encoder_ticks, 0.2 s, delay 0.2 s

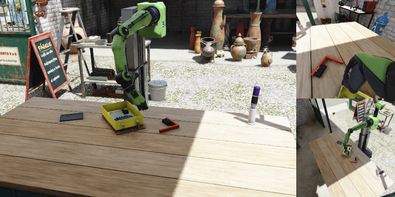R joints -58 77 57 33 126, 210 -640 889, 10 46 -88, 76 -61 -24, 0, tips 18 41 106, 20 53 108, 6 45 66, -10 42 59. Torso joints 814. Base. Camera 822 -2151 1590, -34 87 -37, 94 35 -3
1390,2921,2695,2423,3487,0,18,41,106,20,53,108,6,45,66,-10,42,59,814,0,0,2048

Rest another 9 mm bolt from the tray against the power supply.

1431,2914,2717,2224,3571,0,18,43,105,19,52,105,6,45,66,-10,42,59,814,0,0,2048
